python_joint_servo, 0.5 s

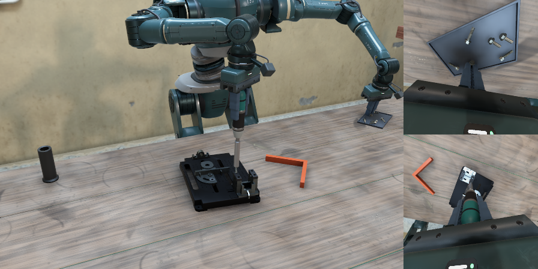R joints 94 32 -86 72 -90 97 10, 566 -202 257, 1 -1 -100, 50 -87 1, 30. L joints 38 86 -71 88 -93 69 -2, 288 550 17, -20 2 -98, -8 -100 0, 4. Torso joints 395. Base. Camera 1364 -634 655, -82 34 -45, 38 92 0
right.servo_j([1.635, 0.555, -1.499, 1.250, -1.564, 1.687, 0.175])
right.gripper.move(0.030)
left.servo_j([0.669, 1.505, -1.246, 1.541, -1.620, 1.202, -0.039])
left.gripper.move(0.004)
torso.move(0.395)
base.move(0.000, 0.000, 0.000)

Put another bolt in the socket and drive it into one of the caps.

right.servo_j([1.627, 0.557, -1.499, 1.239, -1.561, 1.683, 0.163])
right.gripper.move(0.000)
left.servo_j([0.669, 1.503, -1.246, 1.539, -1.620, 1.202, -0.040])
left.gripper.move(0.000)
